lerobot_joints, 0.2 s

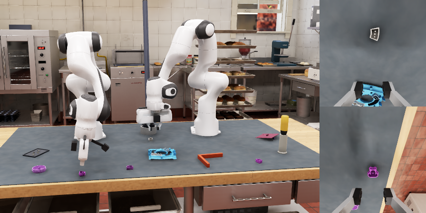R joints -8 30 8 120 -23 32 -74, 640 -368 72, 1 -14 -99, 100 3 0, 38. L joints 37 6 24 156 -9 19 -100, 242 4 96, 1 0 -100, -20 98 0, 34. Camera 2123 -259 612, -97 15 -20, 15 99 0
{"right_j1.pos": -8.5, "right_j2.pos": 29.9, "right_j3.pos": 8.3, "right_j4.pos": 119.6, "right_j5.pos": -22.7, "right_j6.pos": 31.9, "right_j7.pos": -73.9, "right_grip.pos": 48, "left_j1.pos": 37.3, "left_j2.pos": 5.9, "left_j3.pos": 24.0, "left_j4.pos": 156.0, "left_j5.pos": -8.7, "left_j6.pos": 18.9, "left_j7.pos": -99.5, "left_grip.pos": 43}

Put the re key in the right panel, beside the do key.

{"right_j1.pos": -8.5, "right_j2.pos": 29.9, "right_j3.pos": 8.3, "right_j4.pos": 119.6, "right_j5.pos": -22.7, "right_j6.pos": 31.9, "right_j7.pos": -73.9, "right_grip.pos": 48, "left_j1.pos": 40.2, "left_j2.pos": 9.7, "left_j3.pos": 24.0, "left_j4.pos": 156.8, "left_j5.pos": -14.2, "left_j6.pos": 14.9, "left_j7.pos": -97.8, "left_grip.pos": 43}
